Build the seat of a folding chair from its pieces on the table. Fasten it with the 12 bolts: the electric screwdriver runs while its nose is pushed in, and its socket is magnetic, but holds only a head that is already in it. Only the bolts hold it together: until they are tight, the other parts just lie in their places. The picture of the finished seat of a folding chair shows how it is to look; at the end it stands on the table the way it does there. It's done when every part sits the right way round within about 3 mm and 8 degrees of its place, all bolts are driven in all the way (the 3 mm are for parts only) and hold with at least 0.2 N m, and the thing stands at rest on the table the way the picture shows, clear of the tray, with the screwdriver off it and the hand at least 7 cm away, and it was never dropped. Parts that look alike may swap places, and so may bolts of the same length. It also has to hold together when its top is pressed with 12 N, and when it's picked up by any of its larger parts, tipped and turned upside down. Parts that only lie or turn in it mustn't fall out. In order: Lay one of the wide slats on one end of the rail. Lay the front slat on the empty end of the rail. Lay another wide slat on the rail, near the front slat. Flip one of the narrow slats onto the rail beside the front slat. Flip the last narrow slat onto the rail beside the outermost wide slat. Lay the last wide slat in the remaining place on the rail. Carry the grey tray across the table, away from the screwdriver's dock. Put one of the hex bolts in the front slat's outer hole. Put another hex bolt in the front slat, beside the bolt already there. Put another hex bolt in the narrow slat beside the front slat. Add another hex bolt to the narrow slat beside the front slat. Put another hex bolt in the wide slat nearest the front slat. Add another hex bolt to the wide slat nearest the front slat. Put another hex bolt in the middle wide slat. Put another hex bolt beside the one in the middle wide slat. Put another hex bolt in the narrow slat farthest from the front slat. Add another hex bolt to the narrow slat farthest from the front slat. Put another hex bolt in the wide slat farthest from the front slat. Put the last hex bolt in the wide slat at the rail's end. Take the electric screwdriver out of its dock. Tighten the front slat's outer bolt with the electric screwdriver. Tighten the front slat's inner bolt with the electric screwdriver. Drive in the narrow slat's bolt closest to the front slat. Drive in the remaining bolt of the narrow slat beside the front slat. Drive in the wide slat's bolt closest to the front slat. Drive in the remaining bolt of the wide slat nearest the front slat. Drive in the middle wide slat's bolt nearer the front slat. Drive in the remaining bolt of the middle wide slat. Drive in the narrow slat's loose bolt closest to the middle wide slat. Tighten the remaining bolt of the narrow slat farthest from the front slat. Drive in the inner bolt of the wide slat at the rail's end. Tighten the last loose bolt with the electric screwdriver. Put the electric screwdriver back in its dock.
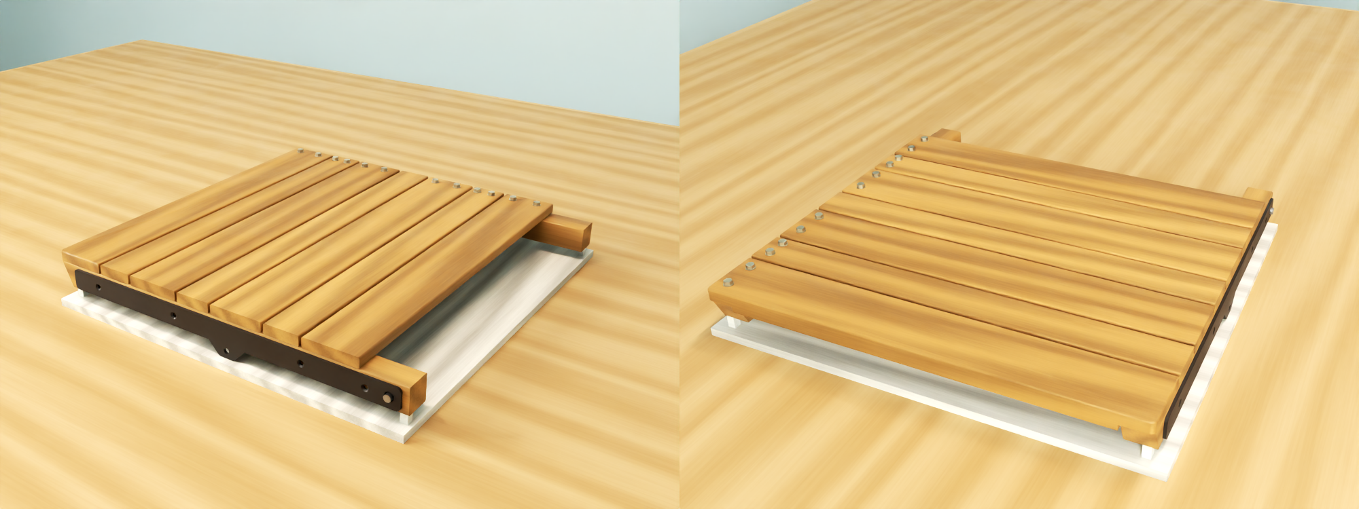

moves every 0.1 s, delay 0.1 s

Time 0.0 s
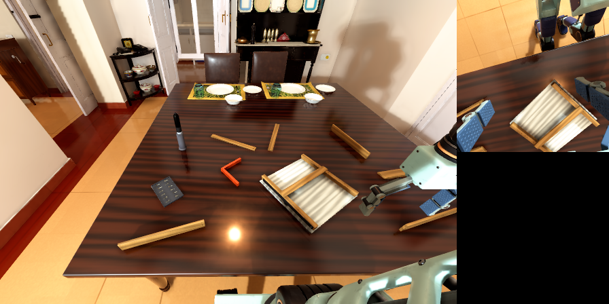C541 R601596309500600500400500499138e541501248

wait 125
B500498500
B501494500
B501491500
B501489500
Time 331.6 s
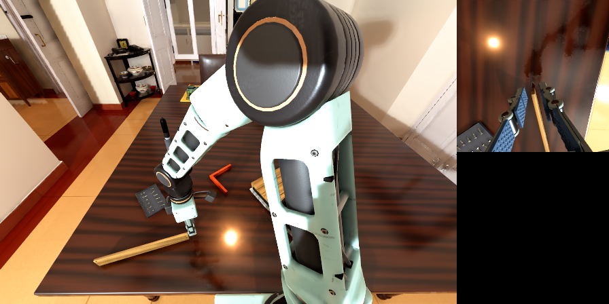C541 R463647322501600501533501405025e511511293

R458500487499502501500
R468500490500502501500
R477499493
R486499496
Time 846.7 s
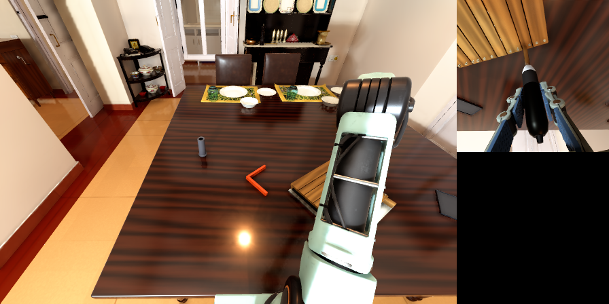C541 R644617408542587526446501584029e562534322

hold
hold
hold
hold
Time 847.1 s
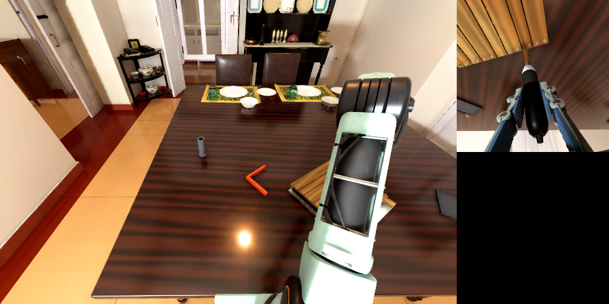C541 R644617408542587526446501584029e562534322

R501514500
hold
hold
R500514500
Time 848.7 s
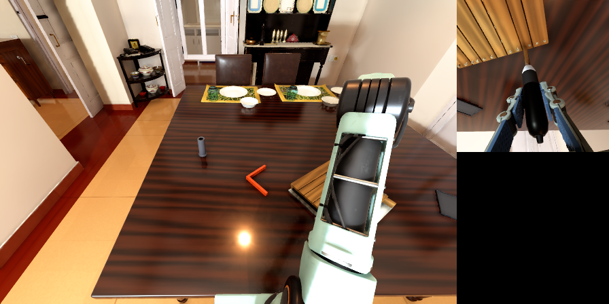C541 R644618408542587526446500584029e562534323

hold
hold
R500514500
hold
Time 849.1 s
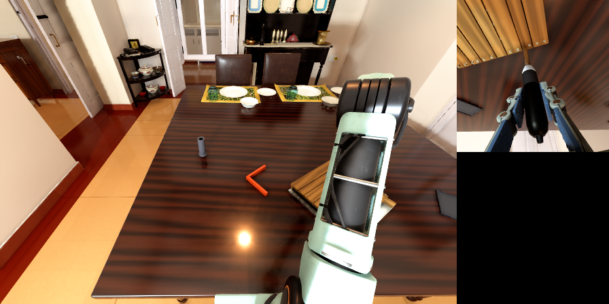C541 R644618408542587526446500584029e562534323

R500515500
hold
R501514500
hold
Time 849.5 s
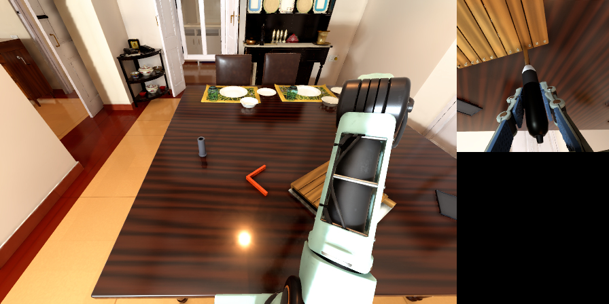C540 R644618408542587526446501584029e562534323

hold
R500514500
R500515500
hold
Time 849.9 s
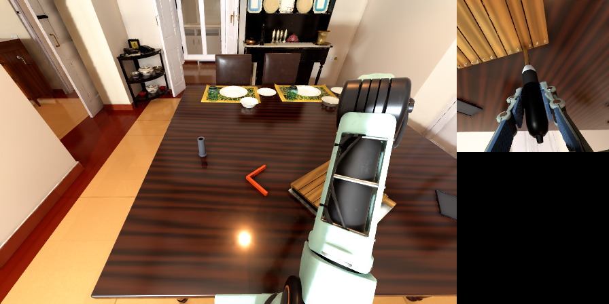C540 R644618408542587526446500584029e562535323

hold
hold
hold
hold
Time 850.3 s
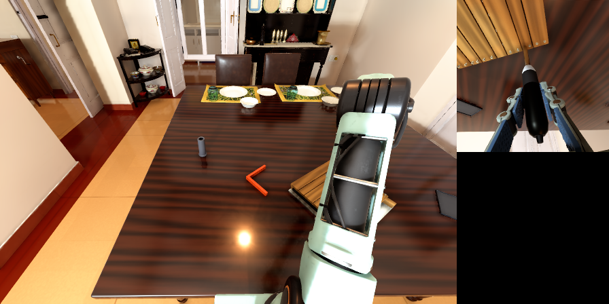C540 R644618408542587526446500584029e562535323

hold
hold
hold
hold
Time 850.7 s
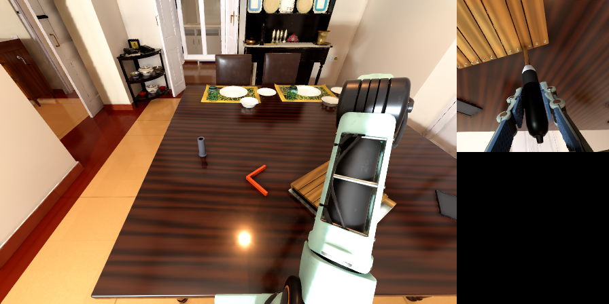C540 R644619408542587526446501584029e562534322

hold
hold
hold
hold
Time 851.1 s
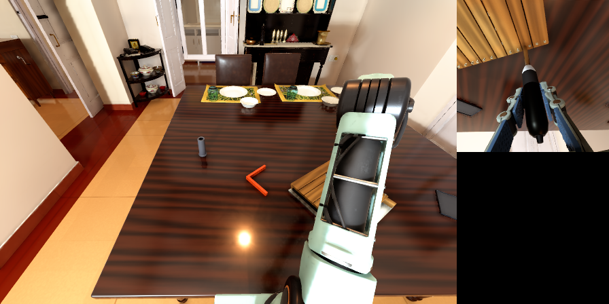C540 R644619408542587526446500584029e562535323

hold
hold
hold
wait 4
R500509500
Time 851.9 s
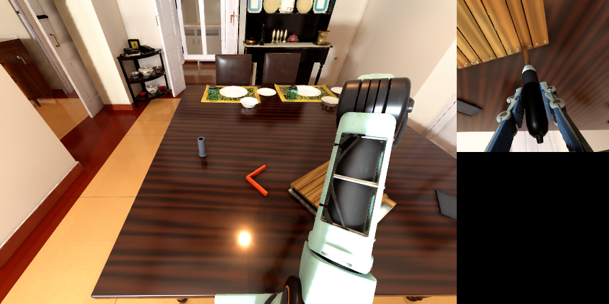C540 R644619408542587526446500584029e562535323

R500501500
R501494500
R501491500
R503490496
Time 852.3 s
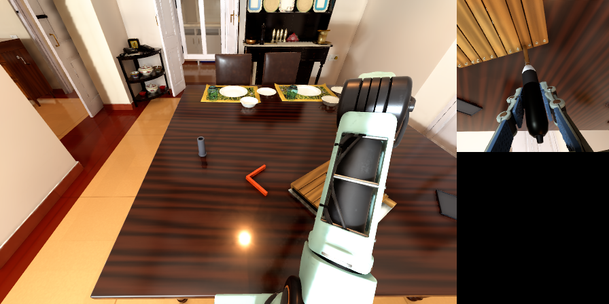C541 R643617407541587526447501585029e562534321

R505492490
R506499489
R505502492
R503501496
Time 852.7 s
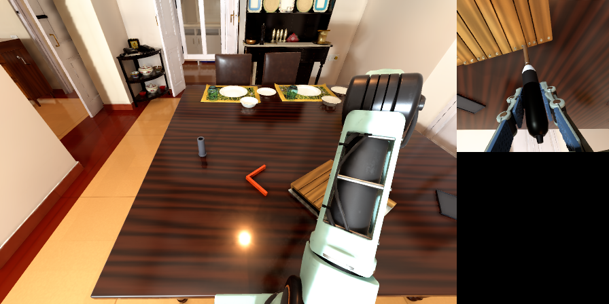C541 R646615404541587526447500584029e562532320

R501500497
hold
R500500499
hold
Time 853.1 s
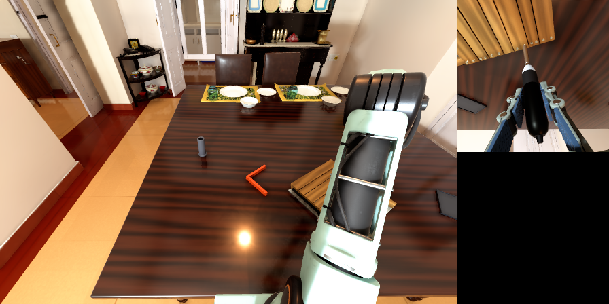C541 R646616403542587526447501585029e563532319

hold
R500500500
hold
hold
